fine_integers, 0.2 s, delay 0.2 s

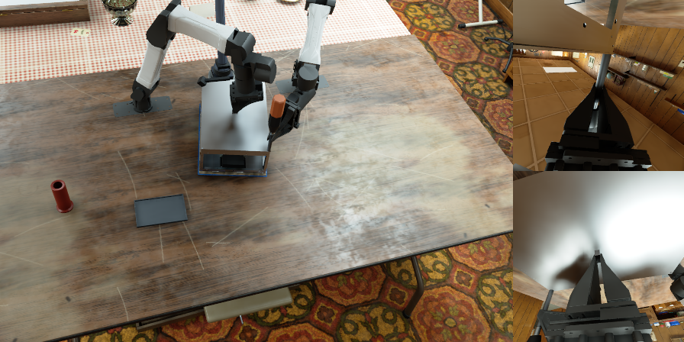R 279 -34 906, 1 17 -98, -97 25 3, 7. L 448 30 938, 62 -78 -12, 78 62 -4, 10. Camera 1401 -410 2071, -58 25 -78, 29 95 9
27875,-3355,90574,-18504,23839,1927,719,44807,3006,93814,7288,15754,-6987,1040

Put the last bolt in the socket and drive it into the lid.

27859,-3365,90565,-18502,23843,1929,0,44798,2995,93812,7289,15764,-6980,0
